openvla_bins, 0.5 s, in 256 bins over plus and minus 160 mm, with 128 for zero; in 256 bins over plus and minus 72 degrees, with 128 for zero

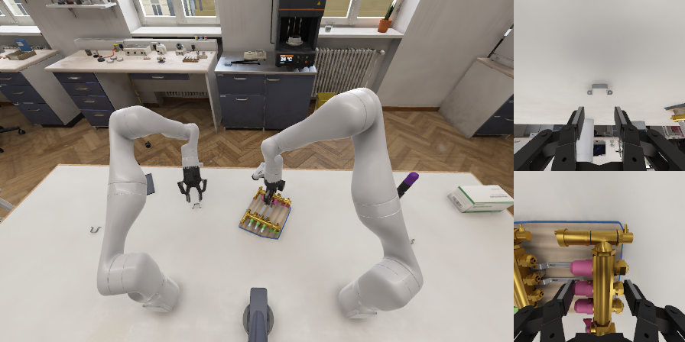R 69 117 931, 1 68 74, 43 -67 61, 69. L -296 124 932, 8 99 7, 99 -9 8, 44. Camera 826, 0 -68 -73

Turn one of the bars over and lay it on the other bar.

128 130 130 128 128 128 254 128 128 128 128 128 128 132
